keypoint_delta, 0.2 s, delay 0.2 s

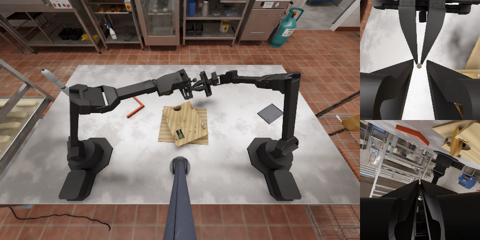R 69 531 527, -96 12 -27, 29 45 -84, 2. L 58 506 509, 34 77 54, 29 46 -84, 15. Head 0 60. Camera 1412, 0 87 50, 100 0 0

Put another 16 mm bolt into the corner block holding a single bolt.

R500500500501502496499498504 L501504504501501500501501500
